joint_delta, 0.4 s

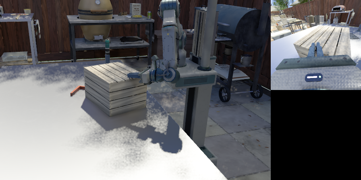R joints -54 50 11 102 -76 96 -25, 456 294 210, 69 -70 -16, -71 -70 1, 6. Torso joints 528. Base. Camera 854 1556 662, -30 -88 -37, -95 31 2

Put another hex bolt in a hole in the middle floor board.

R495502503495506503498494 B500500500
